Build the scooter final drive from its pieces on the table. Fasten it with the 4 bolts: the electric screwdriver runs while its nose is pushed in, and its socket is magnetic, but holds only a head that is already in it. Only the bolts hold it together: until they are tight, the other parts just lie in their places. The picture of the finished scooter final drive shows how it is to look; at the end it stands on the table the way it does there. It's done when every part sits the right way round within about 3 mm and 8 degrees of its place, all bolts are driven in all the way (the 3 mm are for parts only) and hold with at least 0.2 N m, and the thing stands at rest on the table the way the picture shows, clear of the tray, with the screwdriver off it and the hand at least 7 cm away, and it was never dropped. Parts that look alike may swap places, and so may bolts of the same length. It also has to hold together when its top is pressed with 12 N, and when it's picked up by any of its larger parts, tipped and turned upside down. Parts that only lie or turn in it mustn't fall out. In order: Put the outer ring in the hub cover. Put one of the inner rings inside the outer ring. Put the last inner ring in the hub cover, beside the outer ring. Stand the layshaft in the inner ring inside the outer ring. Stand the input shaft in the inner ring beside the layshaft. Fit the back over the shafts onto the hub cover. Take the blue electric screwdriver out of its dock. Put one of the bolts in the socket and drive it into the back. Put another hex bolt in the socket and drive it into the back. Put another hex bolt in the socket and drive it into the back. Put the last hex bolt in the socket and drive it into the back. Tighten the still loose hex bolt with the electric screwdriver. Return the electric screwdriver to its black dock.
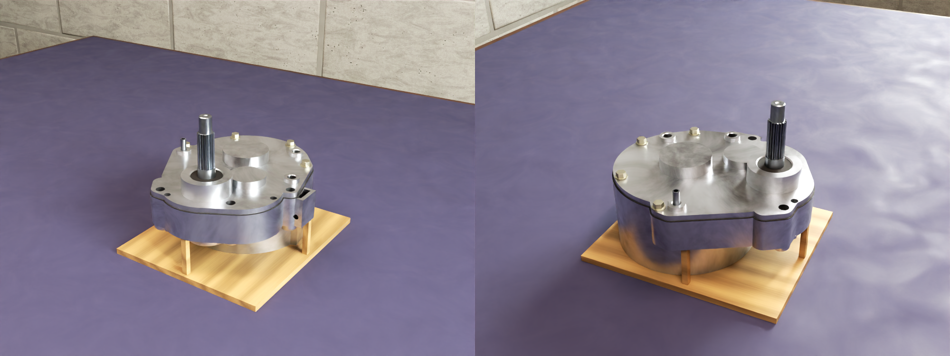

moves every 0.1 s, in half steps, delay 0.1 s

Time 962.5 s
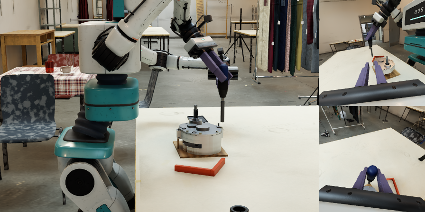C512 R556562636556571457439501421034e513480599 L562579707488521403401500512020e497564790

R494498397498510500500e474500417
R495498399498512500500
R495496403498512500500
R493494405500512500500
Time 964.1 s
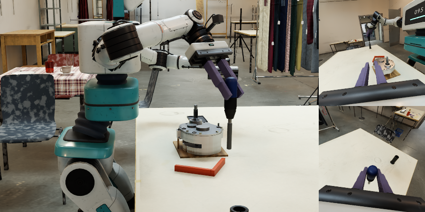C512 R549561554541571443419500442034e477523536 L562579707488521403401500512020e497563790

R489492403498512498500
R489494403498510498500
R491496401498510500500e460544498
R493496401498512500500
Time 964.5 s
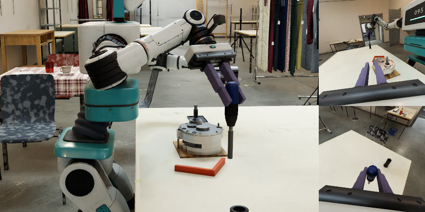C512 R547561533536571440414500449034e467539533 L562579707488521403401500512020e497564790

R493496403498512498500
R493498403498510500500
R491496403498510500500
R491496405498510498500
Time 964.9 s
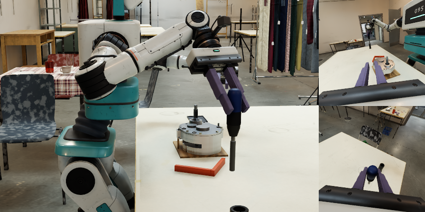C512 R545561511530571436410500456034e460545533 L562580707488521403401500512020e497563790

R491498405498510498500e492514501
R493500403498510500500
R495500403498510498500
R495496405498508498500
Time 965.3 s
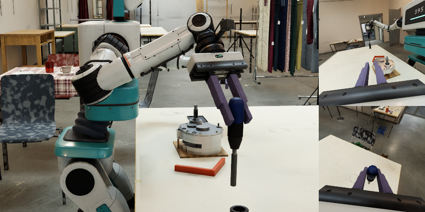C512 R542563487525571434406500465034e458548534 L562579707488521403401500512020e497563790

R496494417498508498500
R500492436496506498500
R502490456496504500500
R501490472498502500500e510496499
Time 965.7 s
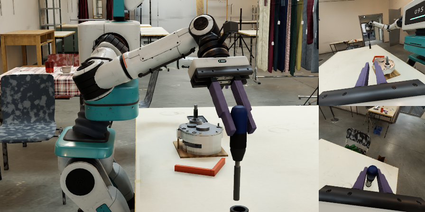C512 R541563472521571433405500469034e459545533 L562579707488521403401500512020e497563790

R501492486
hold
hold
hold
